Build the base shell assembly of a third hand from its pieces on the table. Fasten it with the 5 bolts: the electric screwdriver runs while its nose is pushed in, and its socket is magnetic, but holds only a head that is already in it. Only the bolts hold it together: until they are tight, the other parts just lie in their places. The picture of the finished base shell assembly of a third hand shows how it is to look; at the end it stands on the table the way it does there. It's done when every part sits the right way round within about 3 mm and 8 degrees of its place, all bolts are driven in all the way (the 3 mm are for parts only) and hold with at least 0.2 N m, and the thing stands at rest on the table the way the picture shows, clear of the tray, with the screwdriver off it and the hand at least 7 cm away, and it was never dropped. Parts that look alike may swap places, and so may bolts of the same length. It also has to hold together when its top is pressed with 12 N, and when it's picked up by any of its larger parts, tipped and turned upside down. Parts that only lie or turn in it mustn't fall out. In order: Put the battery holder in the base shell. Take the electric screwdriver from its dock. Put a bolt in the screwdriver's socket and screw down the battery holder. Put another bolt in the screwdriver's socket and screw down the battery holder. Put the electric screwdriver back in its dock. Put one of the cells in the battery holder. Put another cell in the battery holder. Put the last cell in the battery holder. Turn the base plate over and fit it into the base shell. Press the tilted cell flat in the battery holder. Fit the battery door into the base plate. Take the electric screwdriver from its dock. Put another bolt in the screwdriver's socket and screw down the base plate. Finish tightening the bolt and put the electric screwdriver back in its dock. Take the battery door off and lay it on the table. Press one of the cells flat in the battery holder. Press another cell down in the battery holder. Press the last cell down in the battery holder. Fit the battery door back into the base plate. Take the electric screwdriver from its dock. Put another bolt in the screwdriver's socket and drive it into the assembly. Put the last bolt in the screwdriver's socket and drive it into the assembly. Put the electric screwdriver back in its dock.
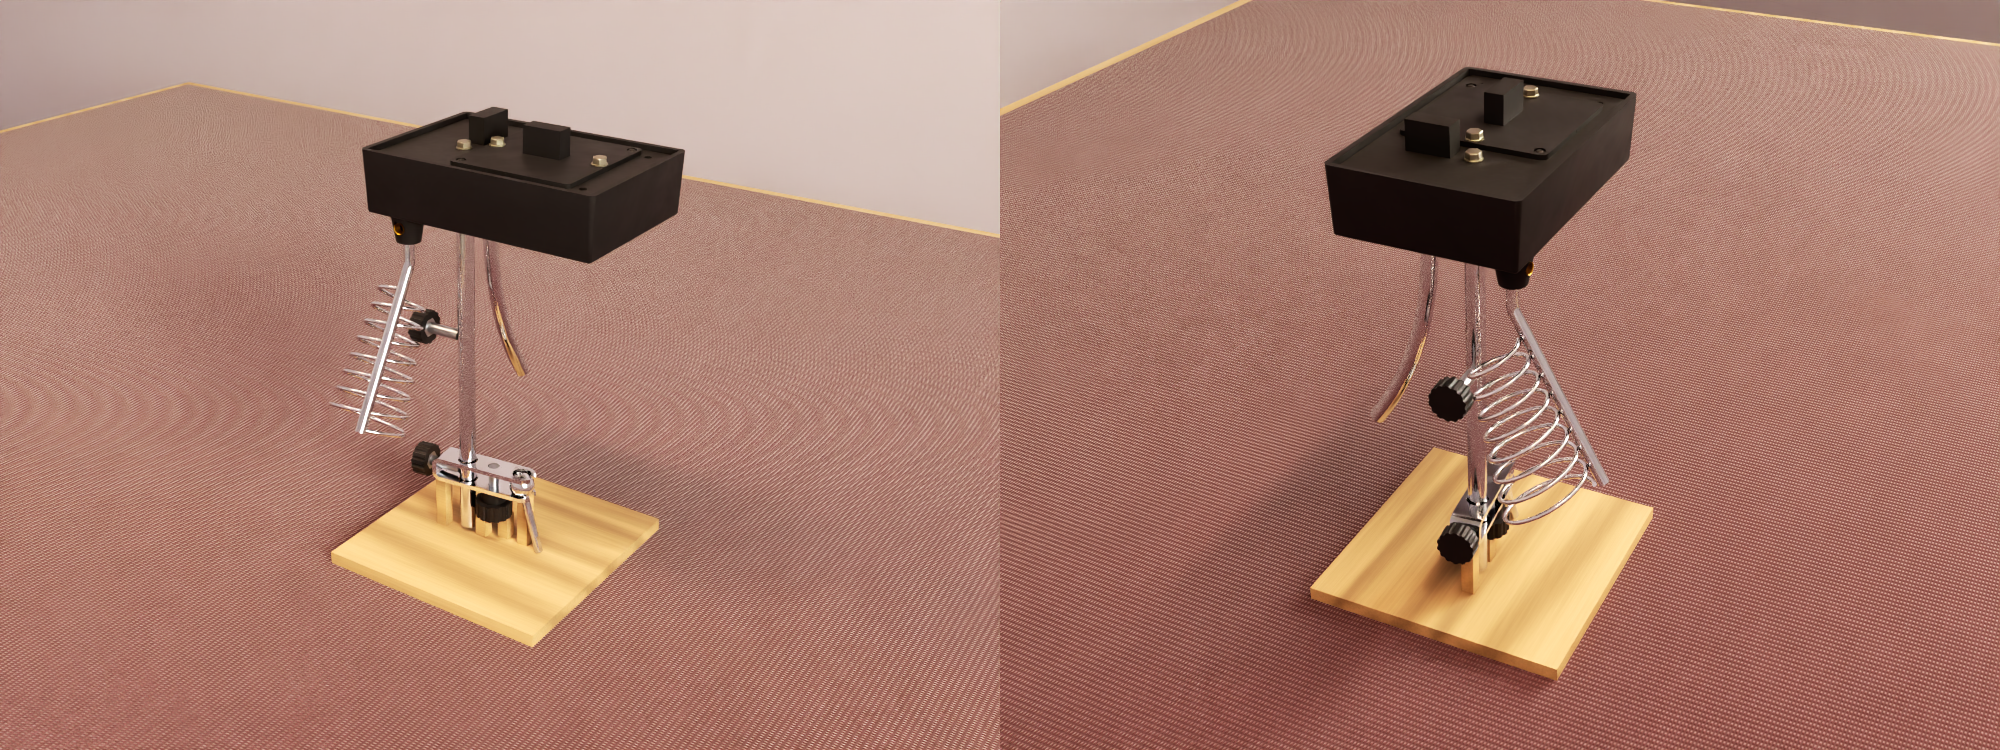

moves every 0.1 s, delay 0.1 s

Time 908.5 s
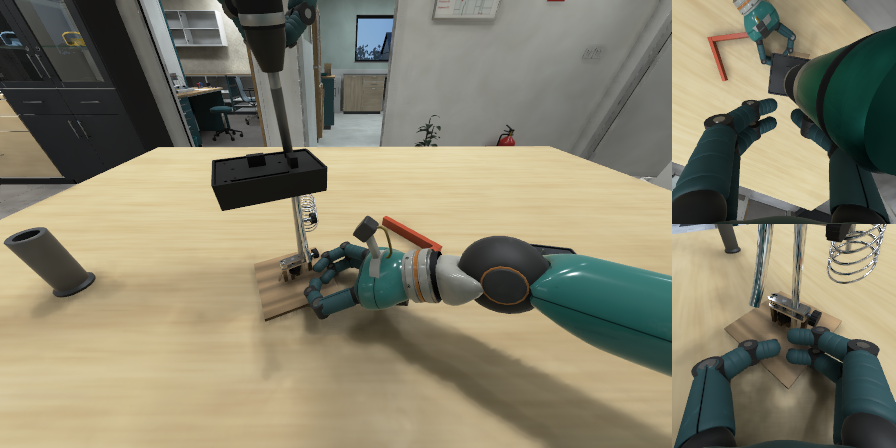C535 R492567310418544537540498592006t500488629i512511631m488509630e599530244 L485492320501600499413501450015t500516646i512485646m488484646e419451289 E500535

hold
Rm500500503
hold
R501513495m500501503
hold
Rm500501503
hold
Rm500502504
hold
hold
Rm500503504
hold
hold
Rm500503504
hold
hold
hold
Rm500504505
hold
hold
hold
hold
hold
Rm500505505
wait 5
Rm500505505
hold
hold
hold
Rm500506506
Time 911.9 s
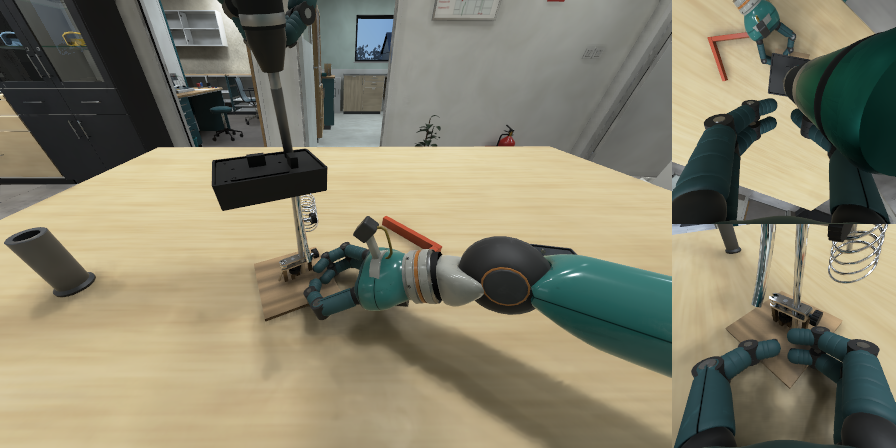C535 R492567310418544537540498592006t500488629i512511631m488511630e599530244 L485492320501600499413501450015t500516646i512485646m488484646e419451289 E500535

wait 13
Rm500507506
hold
hold
hold
hold
hold
hold
hold
hold
hold
Rm500507507
hold
hold
hold
hold
hold
Rm500507506
hold
hold
hold
hold
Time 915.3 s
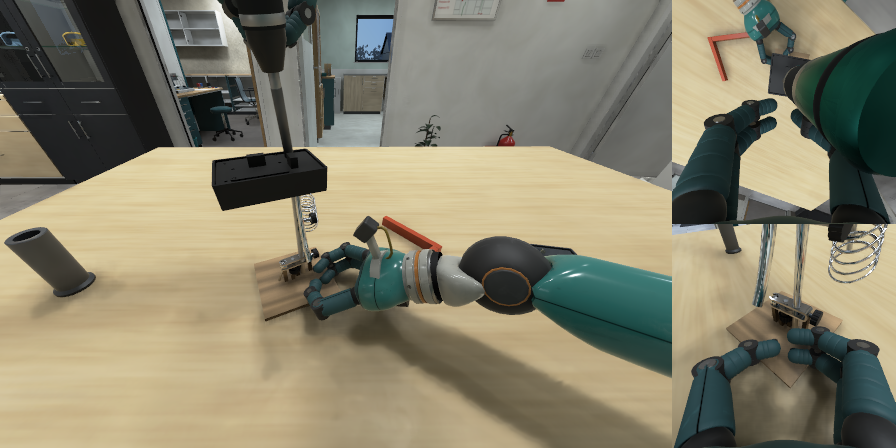C535 R492567310418544537540498592006t500488629i512511631m488511631e599530244 L485492320501600499413501450015t500516646i512485646m488484646e419451289 E500535

R501513497
hold
hold
hold
hold
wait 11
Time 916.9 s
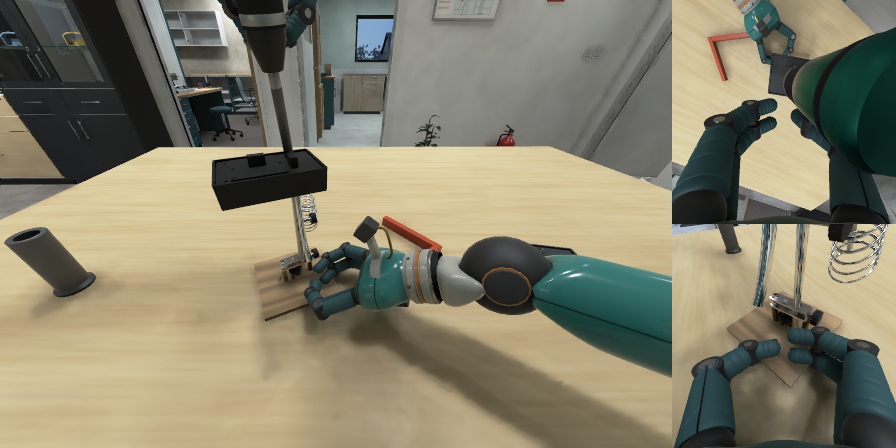C535 R492567310418544536540498592007t500488629i512511631m488511631e599530244 L485492320501600499413501450015t500516646i512485646m488484646e419451289 E500535

hold
hold
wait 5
Rm500507505
hold
hold
